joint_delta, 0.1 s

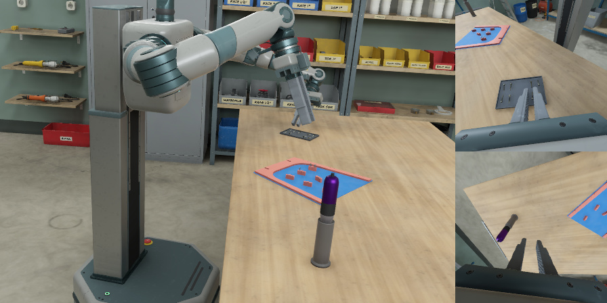R joints 100 67 -77 118 -100 99 -122, 586 -418 312, 40 -14 -90, 19 98 -6, 27. L joints 64 70 -78 66 -52 95 62, 497 517 44, -24 -67 -70, -94 33 0, 12. Torso joints 636. Base. Camera 641 -1650 632, -19 93 -33, 97 22 6

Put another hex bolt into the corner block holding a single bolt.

L496498499497498495495500 B500500500
